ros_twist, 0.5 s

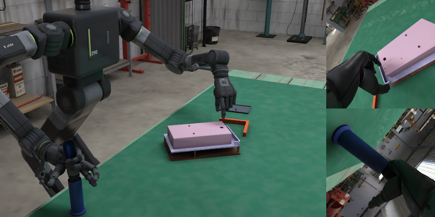R 403 -569 139, 70 -71 -9, 70 71 -12, 96, tips 15 -11 123, 24 104 125, 6 106 126, -10 37 76, -22 36 73. L 555 135 122, 0 0 -100, -64 77 0, 40, tips 15 -9 124, 16 -84 126, 6 -44 74, -10 -40 66, -21 -39 59. Base. Camera 1081 -1256 719, -46 81 -37, 87 49 -1

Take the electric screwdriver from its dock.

right_twist: {linear: {x: 0.001, y: 0.003, z: 0.096}, angular: {x: 0.00, y: 0.00, z: 0.00}}
right_gripper: {position: 0.056}
right_thumb: {thumb_x: 0.000, thumb_y: 0.040, thumb_z: 0.001}
right_index: {index_x: 0.000, index_y: -0.037, index_z: 0.001}
right_middle: {middle_x: 0.000, middle_y: -0.039, middle_z: 0.001}
right_ring: {ring_x: 0.000, ring_y: 0.000, ring_z: 0.000}
right_little: {little_x: 0.000, little_y: -0.002, little_z: 0.003}
left_twist: {linear: {x: 0.001, y: 0.000, z: 0.000}, angular: {x: 0.00, y: 0.00, z: 0.00}}
left_gripper: {position: 0.039}
left_thumb: {thumb_x: 0.000, thumb_y: 0.000, thumb_z: 0.000}
left_index: {index_x: 0.000, index_y: 0.000, index_z: 0.000}
left_middle: {middle_x: 0.000, middle_y: 0.000, middle_z: 0.000}
left_ring: {ring_x: 0.000, ring_y: 0.000, ring_z: 0.000}
left_little: {little_x: 0.000, little_y: 0.000, little_z: 0.000}
cmd_vel: {linear: {x: 0.000, y: 0.000}, angular: {z: 0.000}}
